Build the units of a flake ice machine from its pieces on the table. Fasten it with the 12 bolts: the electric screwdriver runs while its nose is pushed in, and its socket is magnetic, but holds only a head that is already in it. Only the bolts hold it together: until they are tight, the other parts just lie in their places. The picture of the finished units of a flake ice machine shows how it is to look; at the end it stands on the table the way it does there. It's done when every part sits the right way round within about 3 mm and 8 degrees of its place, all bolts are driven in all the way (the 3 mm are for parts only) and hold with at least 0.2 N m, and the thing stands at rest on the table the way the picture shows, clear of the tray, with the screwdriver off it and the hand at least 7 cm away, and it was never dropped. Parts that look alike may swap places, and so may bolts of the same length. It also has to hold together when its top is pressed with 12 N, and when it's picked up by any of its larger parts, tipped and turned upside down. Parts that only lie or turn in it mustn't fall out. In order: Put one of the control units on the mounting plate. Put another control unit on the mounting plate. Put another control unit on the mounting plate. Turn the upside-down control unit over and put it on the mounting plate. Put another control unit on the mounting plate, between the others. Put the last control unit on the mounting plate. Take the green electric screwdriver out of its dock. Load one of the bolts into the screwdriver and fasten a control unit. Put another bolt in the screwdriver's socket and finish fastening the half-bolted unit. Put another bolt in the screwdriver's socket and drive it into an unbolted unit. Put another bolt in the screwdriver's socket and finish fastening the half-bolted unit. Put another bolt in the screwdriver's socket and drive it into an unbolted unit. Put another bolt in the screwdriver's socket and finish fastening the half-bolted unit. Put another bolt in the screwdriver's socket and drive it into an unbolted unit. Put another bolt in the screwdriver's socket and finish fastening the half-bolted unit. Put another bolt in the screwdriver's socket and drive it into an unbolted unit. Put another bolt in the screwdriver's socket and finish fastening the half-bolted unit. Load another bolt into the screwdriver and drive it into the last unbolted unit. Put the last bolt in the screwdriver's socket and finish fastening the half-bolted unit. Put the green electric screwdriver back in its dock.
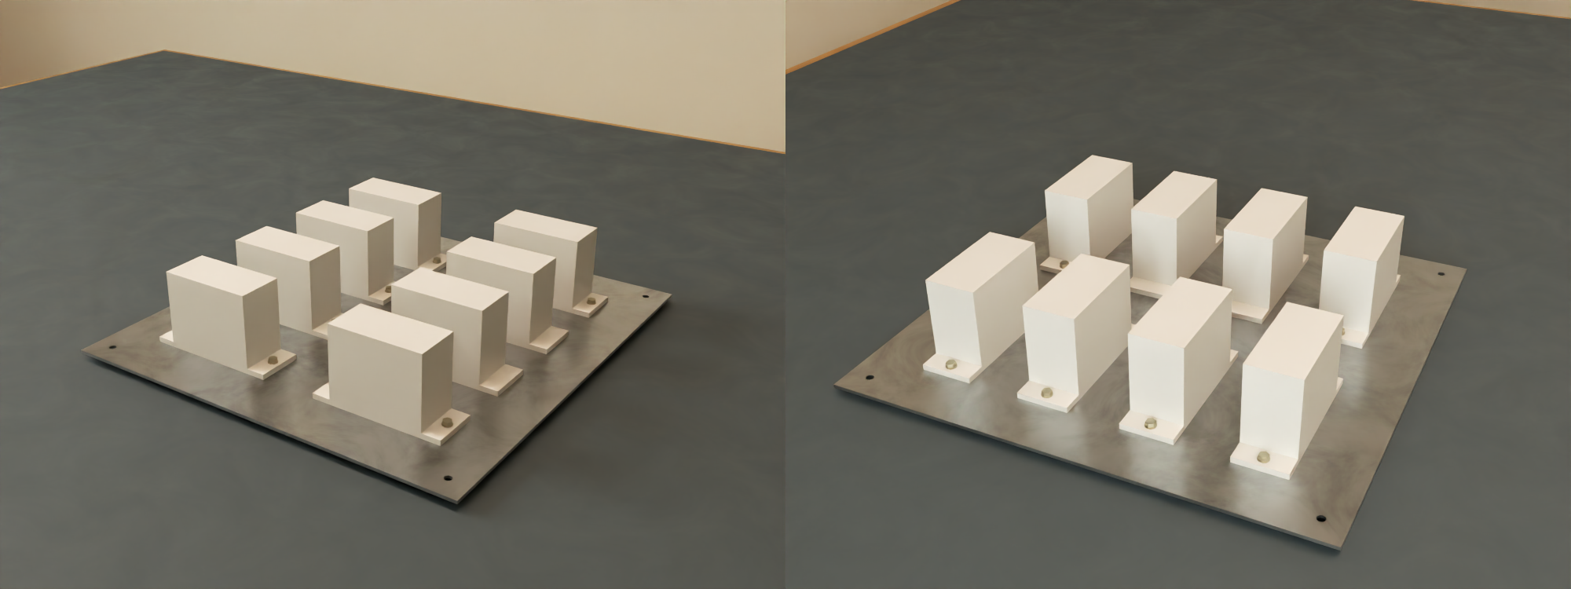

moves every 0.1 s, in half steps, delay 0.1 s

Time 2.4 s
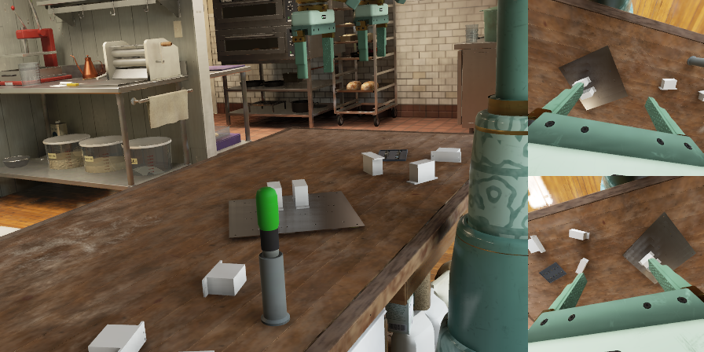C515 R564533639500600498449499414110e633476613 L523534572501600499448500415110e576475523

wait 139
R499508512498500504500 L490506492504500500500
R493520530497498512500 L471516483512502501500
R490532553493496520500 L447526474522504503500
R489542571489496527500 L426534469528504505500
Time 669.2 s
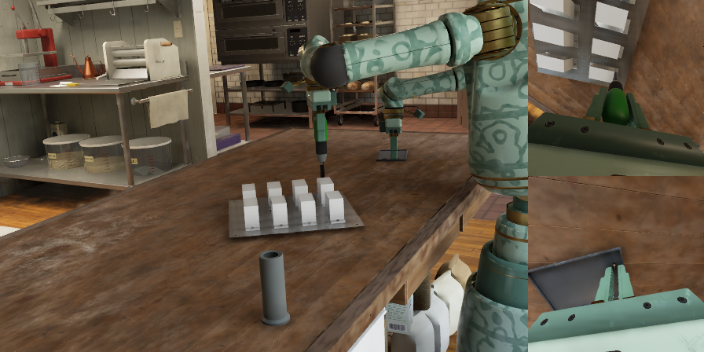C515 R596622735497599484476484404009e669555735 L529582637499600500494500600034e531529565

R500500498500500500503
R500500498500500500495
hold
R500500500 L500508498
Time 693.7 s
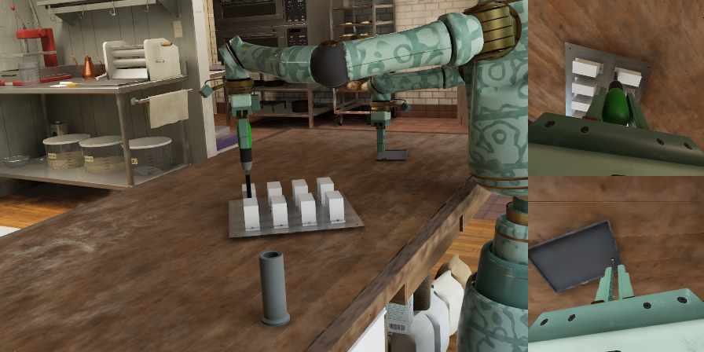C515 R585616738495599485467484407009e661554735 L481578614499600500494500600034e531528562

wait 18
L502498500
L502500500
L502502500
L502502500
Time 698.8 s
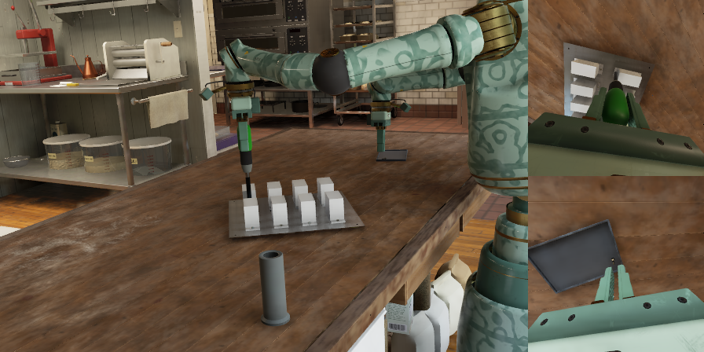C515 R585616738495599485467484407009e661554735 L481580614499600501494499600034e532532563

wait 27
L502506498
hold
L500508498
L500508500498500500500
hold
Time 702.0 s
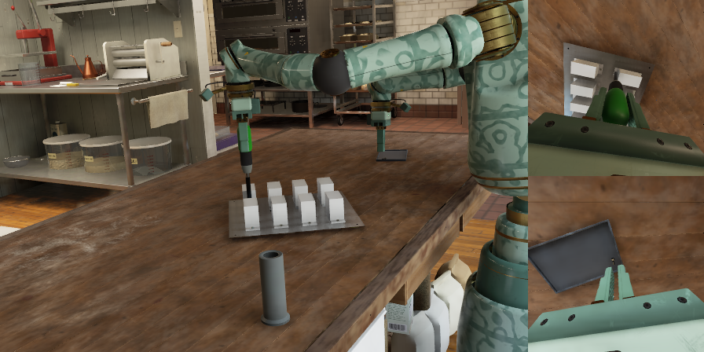C515 R585616738495599485467484407009e661554735 L481580614499600501494499600034e532532563

L502506498
hold
hold
L500506498
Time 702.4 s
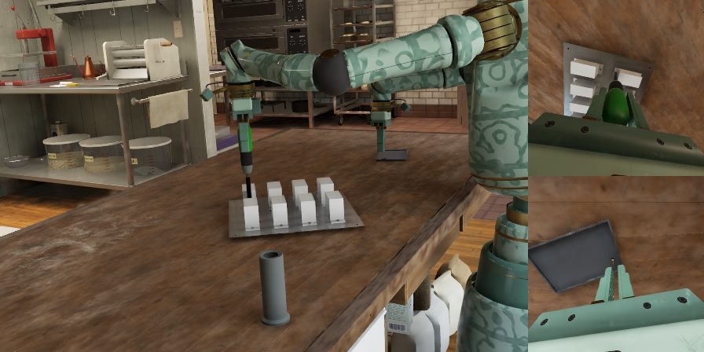C515 R586616738495599485467484407009e661554735 L481580614499600500494499600034e532532563

hold
hold
L500508498
hold
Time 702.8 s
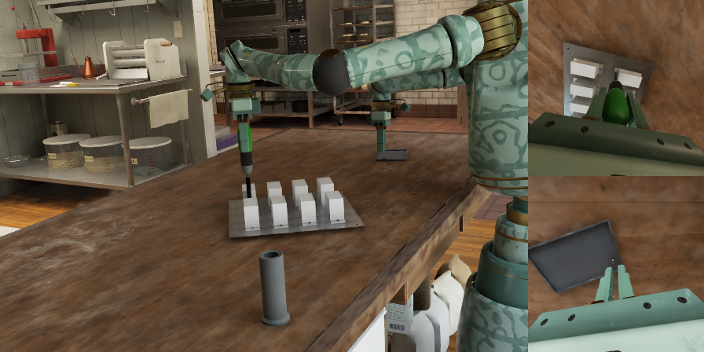C515 R585616738495599485467484407009e661554735 L481580614499600500494500600034e532532563

L500508498
L500508498
hold
L500508498
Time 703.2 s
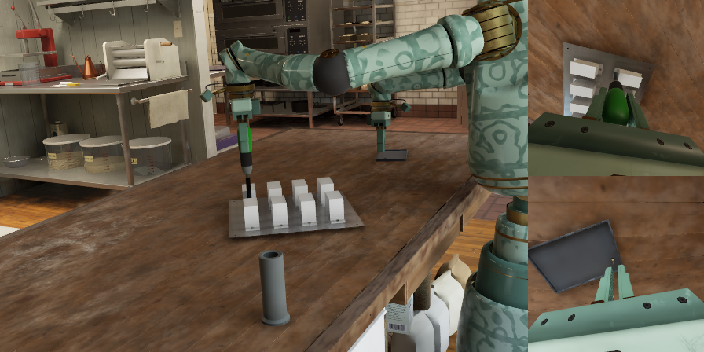C515 R586616738495599485467484407009e661554735 L481581614499600500494500600034e532532563

L500510498
R500502500
R500506500500498500500
R498510498
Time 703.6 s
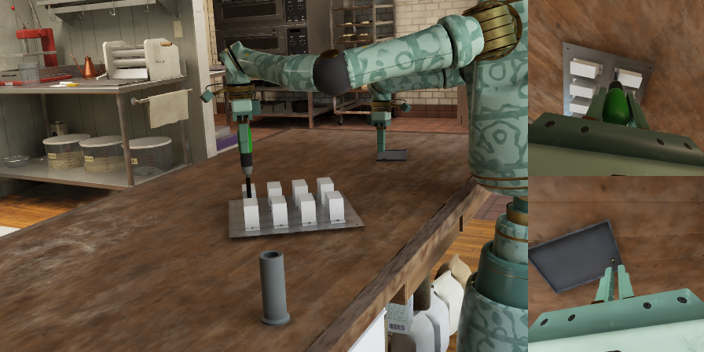C515 R586616738495599485467484407009e661554735 L481581614499600500494500600034e532532563

R498510498500496500500
R498510500
R500510500
R500510500 L500510498
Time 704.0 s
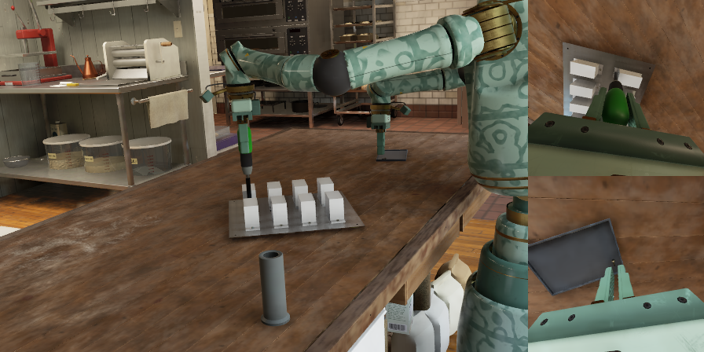C515 R585619738495599484469484406009e660555734 L481581614499600500494500600034e532532563

R500508500
R500508498
R500508498
R500508500
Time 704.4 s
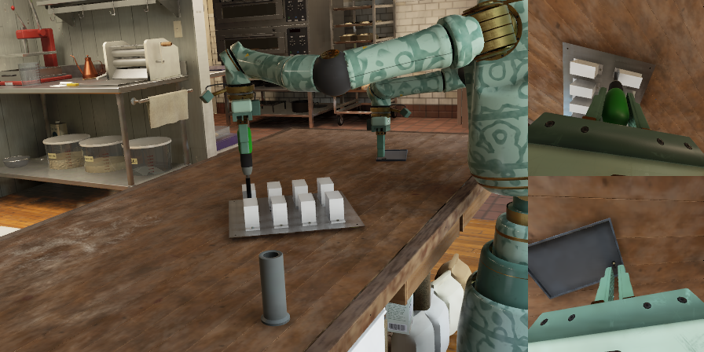C515 R585621738495599484469484406009e660556734 L481581614499600500494500600034e532533563

R500506500
R500504498
R500504498
R500504500
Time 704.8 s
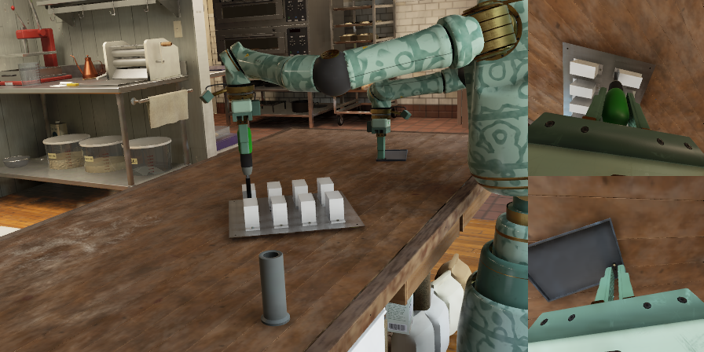C515 R585622738495599484469484406009e660556734 L481581614499600500494500600034e532533563

R500500500 L500510498
hold
L500508498
hold
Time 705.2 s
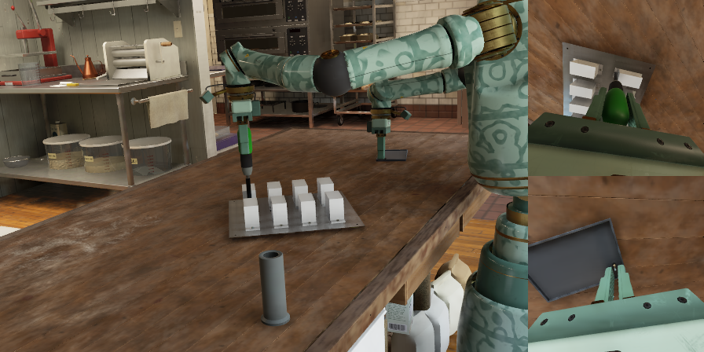C515 R585622738495599484469484406009e660556733 L481581614499600500494500600034e532533563

hold
hold
R500500500500500500503
R500500500500500500503
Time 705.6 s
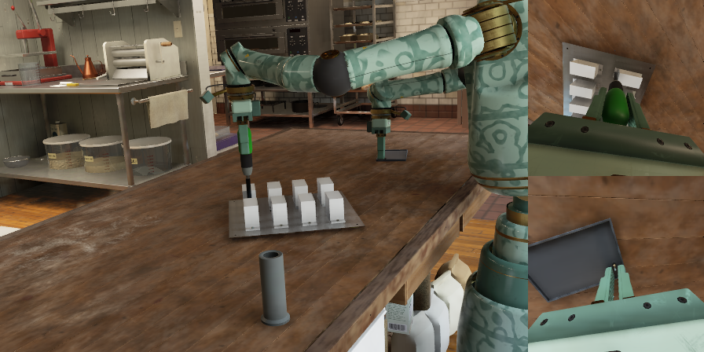C515 R585622738495599484469484406009e660556733 L481582614499600500494500600034e532533563

R502500500500500500497 L500508498
L500510498
R500500500
hold
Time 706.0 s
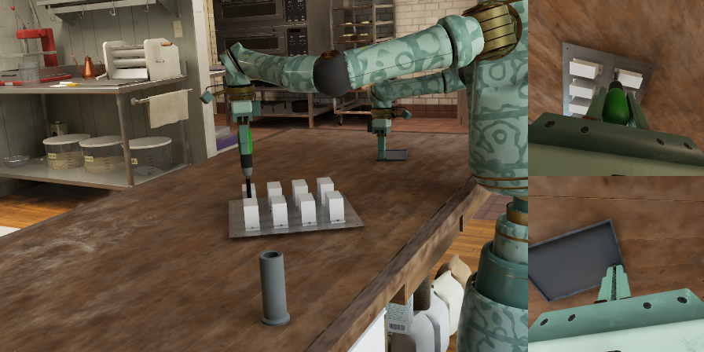C515 R586622738495599484469483406004e660556734 L481582614499600500494500600034e532533563

R500500500
R502500500502500500500
R504500500504500498500
R504500500508500498500
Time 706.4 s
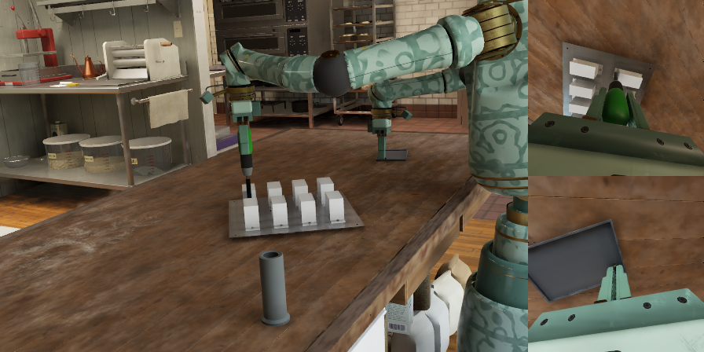C515 R586622738496599486469485406004e660556734 L481582614499600500494500600034e532533563

R502500500512500495500
R502502500516500495500
R500502500516500495500
R500502500512500495500
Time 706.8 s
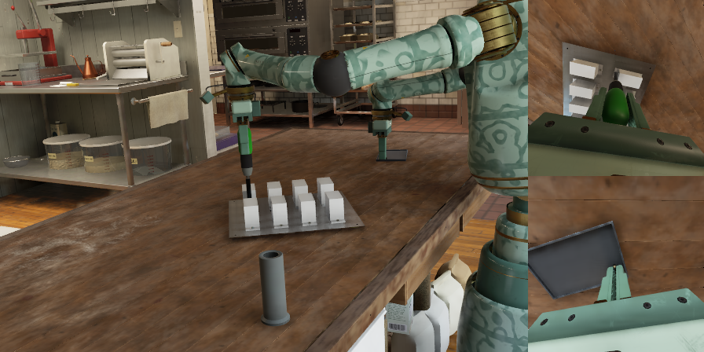C515 R587622738498600494469494405004e660556734 L481582614499600500494500600034e532533563

R500502500506500498495
hold
hold
hold
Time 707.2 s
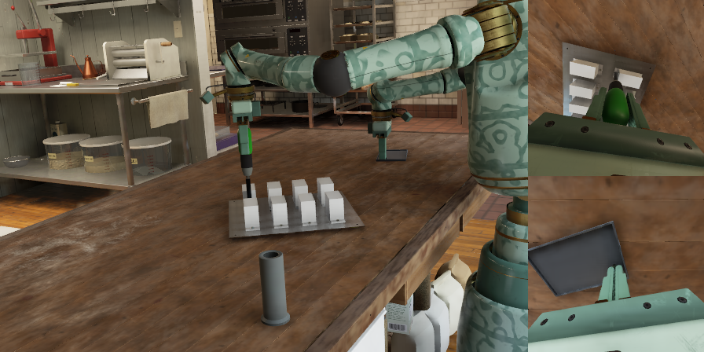C515 R587622738500600498469498405002e659556733 L481582614499600500494500600034e532533563

hold
hold
hold
hold
hold
hold
hold
hold
hold
hold
hold
hold
hold
hold
hold
hold
hold
hold
hold
hold
hold
hold
L500510498
hold
hold
R498500498
hold
hold
hold
hold
R500500500
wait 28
L500508498
R504482498 L502490494
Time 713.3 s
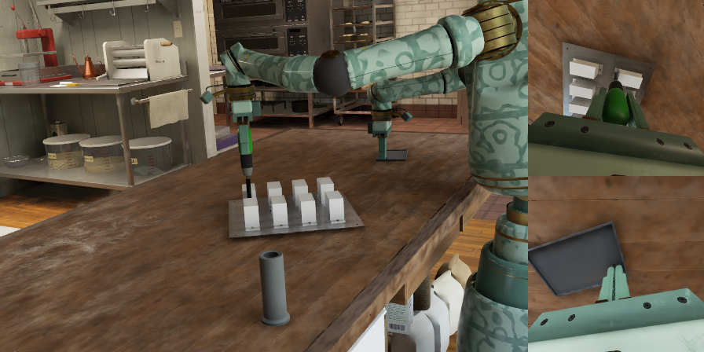C515 R587622738500600498469498405002e659556733 L481582614499600500494500600034e532533563

R508458496 L502466490
R520432495 L511438481
R532414490 L525410475
R544410490 L545406468
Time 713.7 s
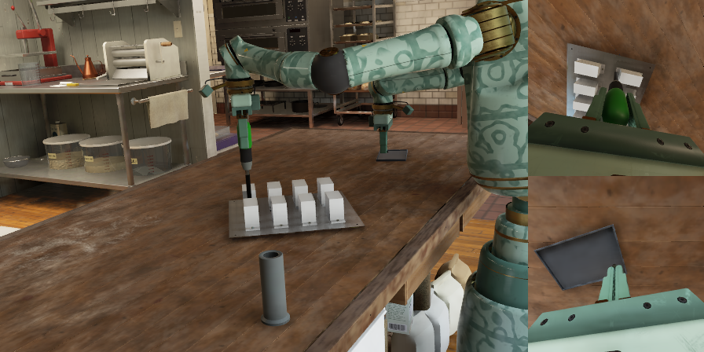C515 R588615737499600499469499405002e662553736 L481576612499600500494500600034e531530560

R551412488 L565416469
R553422487 L585436474
R549434488 L601454479
R540452490 L599474483
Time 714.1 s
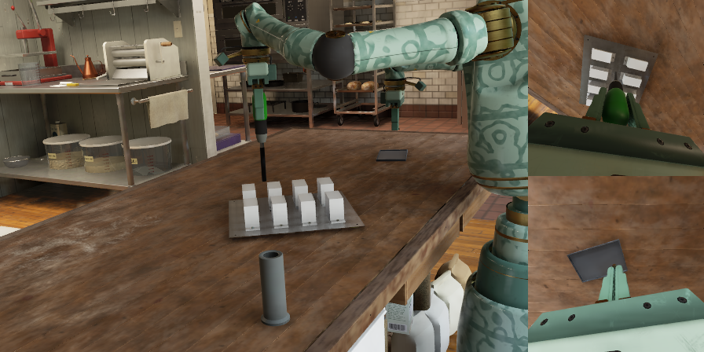C515 R600595735499600499469499405002e674540741 L497558605497600500494500600034e533520543

R526468491 L587488486
R514482495 L566498491
L548502496
L528500499
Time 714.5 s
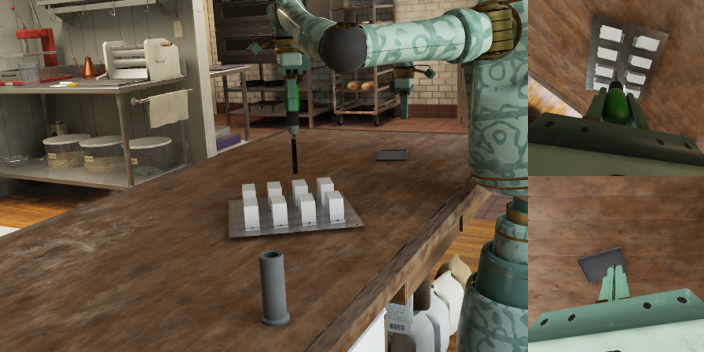C515 R604589733499600499469498405002e677537742 L512556603498600500494500600034e535519537

L512498499
hold
hold
hold
B499502497
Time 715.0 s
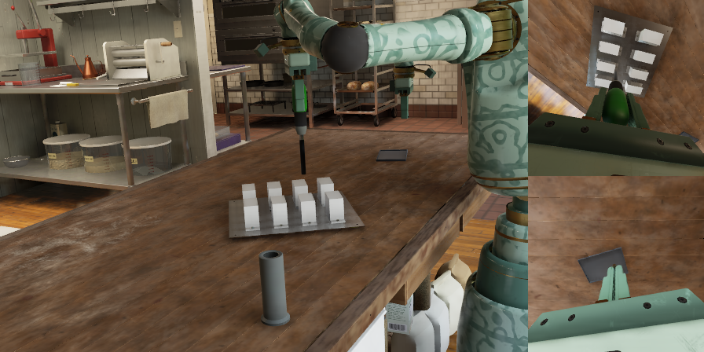C515 R604589733500600498469498405002e677537742 L515556603499600500494500600034e535518536

B497509489
B495520478
B493530467
B490537457
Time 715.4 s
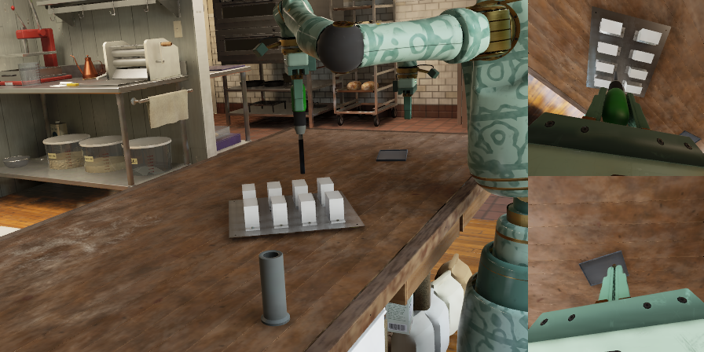C515 R608589731499600498466498406002e681537737 L514556604499600499498501600034e532518536

B489543451
B489546447
B489548446
B489546448
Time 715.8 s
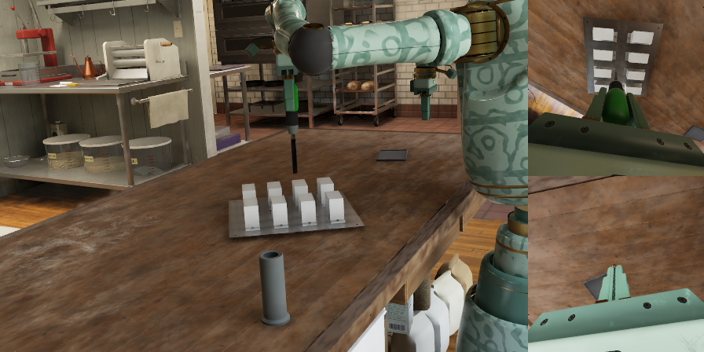C515 R620589719499600498453498412002e693537715 L510556606499600500512500599034e518518536

B489541453
B491534461
B493525471
B496516482
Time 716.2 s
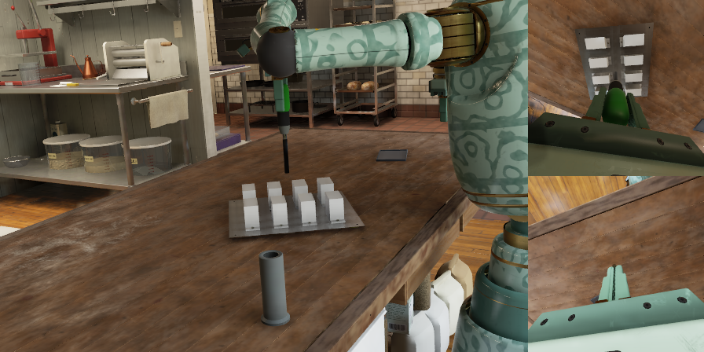C515 R630588706499600499441498419002e702537692 L505556609499600500525500597034e504518539

hold
hold
hold
hold
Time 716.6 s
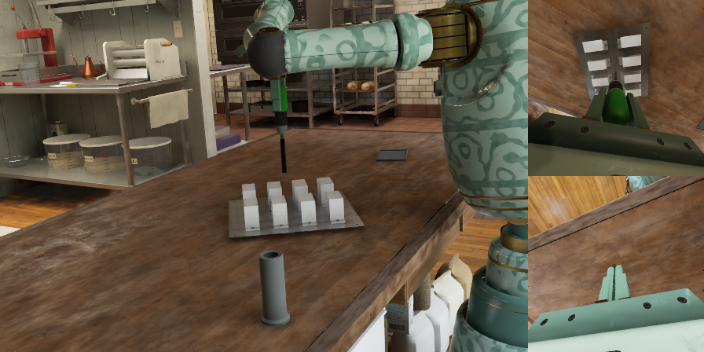C515 R632589703499600499439498421002e704537687 L504556610499600500528500596034e500518540

hold
hold
hold
hold
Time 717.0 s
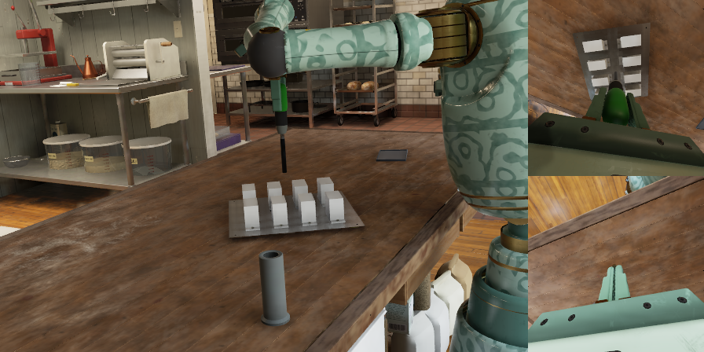C515 R632589703499600499439498421002e703537687 L504556610499600500528500596034e501518540

hold
hold
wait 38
R492490494500502498500 L504490502500496500500
R479480489498506496500 L508482508498488500500
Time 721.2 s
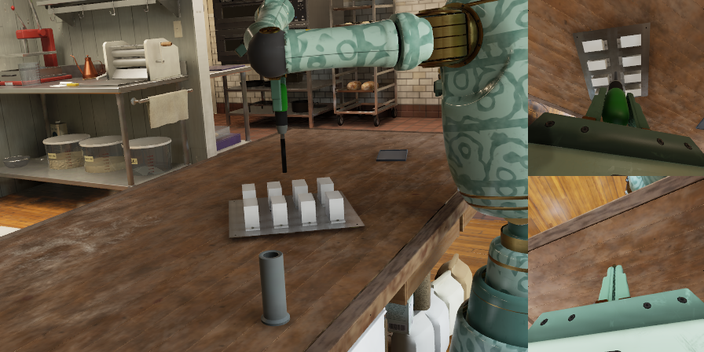C515 R632589703499600499439498421002e703537687 L504556610499600500528500596034e501518540

R467482482494516492500 L511480512496478500500
R457492476487524489500 L515486511494468500500
R449500472485530487500 L517492511494464500500
R445506473485532487500 L517494511494462500500
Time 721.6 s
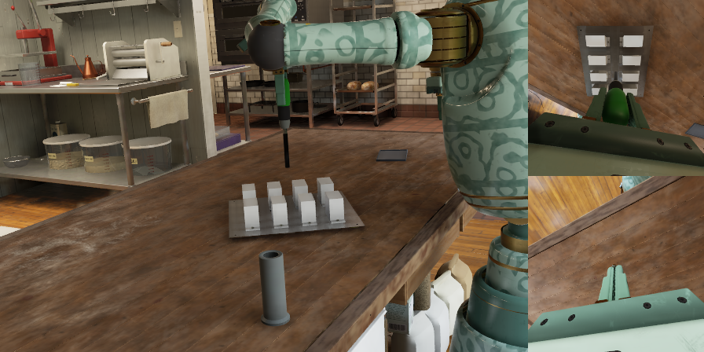C515 R625586700504600494431498428002e695536690 L506553612499600497513503599034e501515544

R443510471485532489500 L517494511496462498500
R442512469483530489500 L517492511496462498500
R442514465484530491500 L517494511494462498500
R442514465484530491500 L515496513494462498500
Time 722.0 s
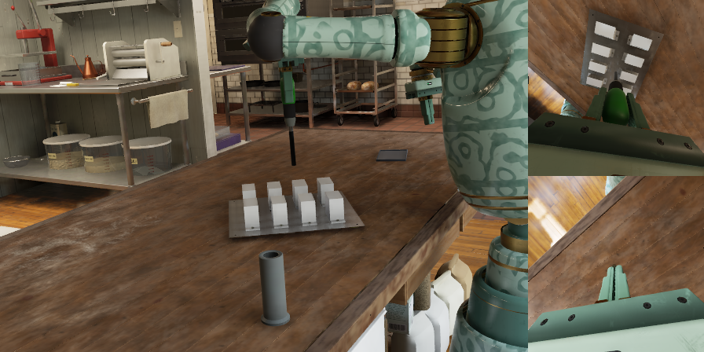C515 R613588693511597480416498446002e679536693 L510553615501600493485507599034e501511548

R444514467482532493500 L517498513496462496500
R442512469482532495500 L519498513496462496500
R442514469482532495500e449520490 L521496513496462496500
R443514471482530495500 L521496513496462496500
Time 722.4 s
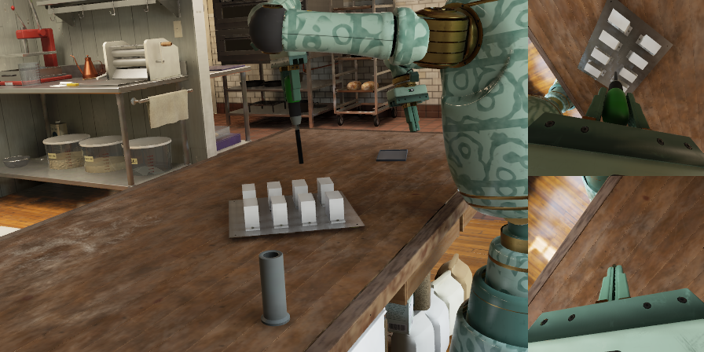C515 R601592686510593465405498468002e666538693 L513553618505599490458511590034e502507552

R445516471480530497500 L519498513496462496500
R445514471480532499500 L519498513496462496500
R445514471480532501500 L519498513496462494500
R443514473480532501500 L517496515498462494500
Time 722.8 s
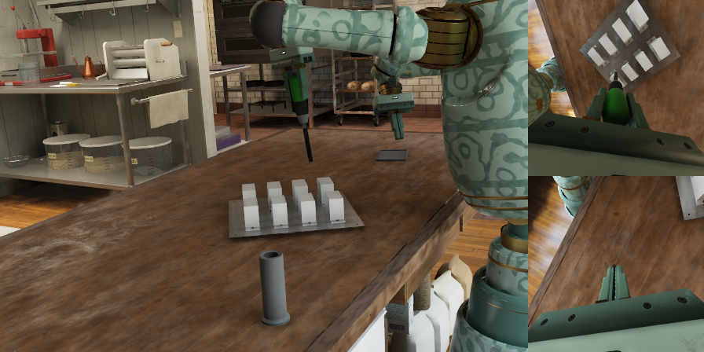C515 R587595679502585448400499493002e654543690 L517553621512599489432516571034e503505556

R439514471480532503500 L517498515498462494500
R436516467480532503500 L519500515498462494500
R438516467480532505500 L519500515498462494500
R438514469480532505500 L519500515498462494500
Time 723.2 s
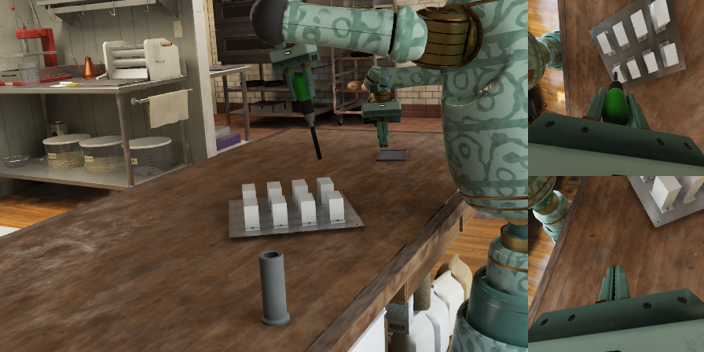C515 R576598673490578438401499514002e649546687 L520553625518598491417520552034e503504557

R439512471482532507500 L519498515500462494500
R439514473482532509500 L519498517500462494500
R441512475482532509500 L517500517500462494500
R443512473482532509500 L517502517500462494500
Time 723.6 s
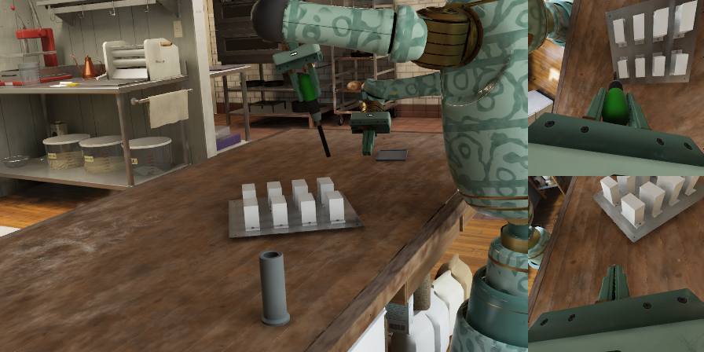C515 R562602667472567431407499536002e644552682 L524553628525597496407525526034e504503558

R447510474484530511500 L517502515502462494500
R455508478488526511500 L517502515502462494500
R465506480492518508500 L517502517502462494500
R475506479494510506500 L517502517502464494500
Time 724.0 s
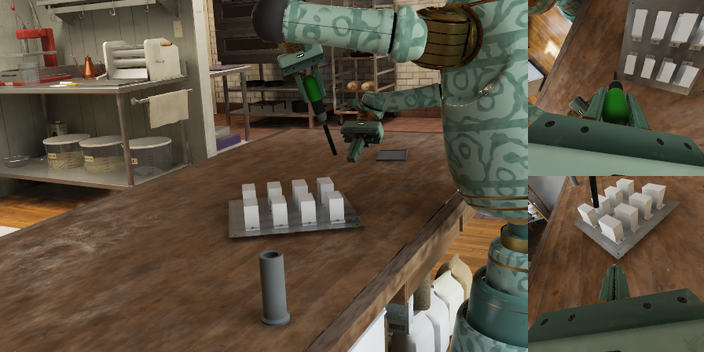C515 R551604661454557432417499555002e643558678 L527554632529596504404529499034e503503557

R485504485 L517504515504462494500
L517506515504462494500
R500498498500502500500 L515506515504462494500
L513506517504462494500
